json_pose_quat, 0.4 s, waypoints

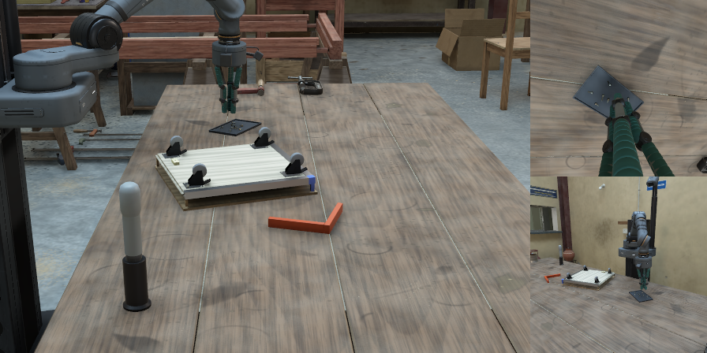R 501 400 60, -2 4 -100, -79 61 5, 15. Base. Camera 570 -1920 649, 2 94 -33, 100 -2 -1
{"arm": {"position": [0.501, 0.400, 0.060], "rotation": [0.000, 0.443, -0.896, -0.025], "gripper": 0.015}, "base": [0.000, 0.000, 0.000]}

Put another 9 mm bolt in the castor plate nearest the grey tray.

{"arm": {"position": [0.500, 0.402, 0.014], "rotation": [0.001, 0.438, -0.899, -0.029]}}
